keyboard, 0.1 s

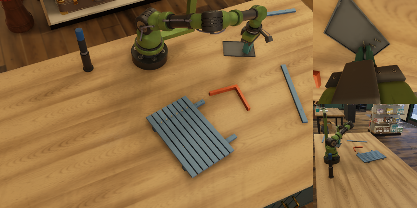R 421 1154 1123, 0 100 1, 63 -1 78, 11. Camera 1171, 0 82 57, 100 1 0

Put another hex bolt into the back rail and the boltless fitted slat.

> x4
